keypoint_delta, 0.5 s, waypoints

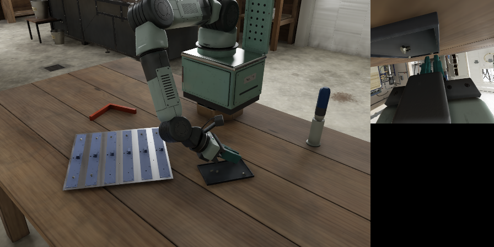R 153 579 837, 81 55 20, -24 0 97, 10. Camera 609, 0 48 88, 100 0 0

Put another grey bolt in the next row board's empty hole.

R501511501
